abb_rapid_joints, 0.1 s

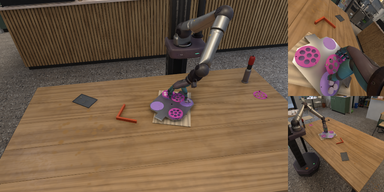R joints -30 60 -45 94 3 50 109, 506 -129 79, 1 -2 -100, -39 -92 2, 80, tips 15 0 125, 21 95 126, 4 96 125, -13 92 121, -28 93 108. Torso joints 679. Base. Camera 1454 -401 877, -78 5 -62, 10 99 -4
MoveAbsJ [-29.7,59.9,-45.2,94.4,3.3,50.2,108.7], vmax, fine, tool0;
g_MoveTo 80.4;
Set_thumb [14.9,0.0,124.7];
Set_index [21.0,94.9,125.9];
Set_middle [4.0,96.0,125.3];
Set_ring [-12.8,91.7,121.5];
Set_little [-27.9,92.8,107.8];
Set_torso [679.0];
Set_base [0.0,0.0,0.0];

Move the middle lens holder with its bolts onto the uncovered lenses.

MoveAbsJ [-34.2,58.7,-44.6,97.0,1.9,47.9,108.0], vmax, fine, tool0;
g_MoveTo 65.5;
Set_thumb [14.3,6.7,124.8];
Set_index [20.8,93.7,126.0];
Set_middle [3.9,91.8,125.5];
Set_ring [-12.7,90.0,122.1];
Set_little [-27.9,93.1,108.5];
Set_base [0.0,0.1,0.0];
